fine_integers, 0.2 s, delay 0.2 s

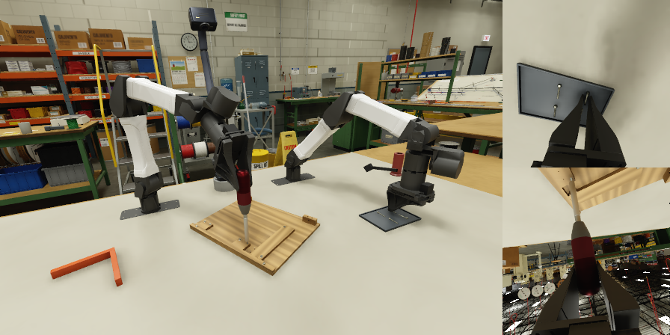R 410 -60 943, 81 21 -55, -25 97 0, 35. L 450 423 778, 0 0 -100, -8 100 0, 10. Camera 891 -222 1161, -88 34 -33, 38 93 -5
41034,-6018,94344,-2684,21368,1455,3488,45016,42253,77788,1322,-31341,-68,1045

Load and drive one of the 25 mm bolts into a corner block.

41070,-6037,94152,-2731,21362,1485,2488,45129,42308,77503,1252,-31385,-83,1052
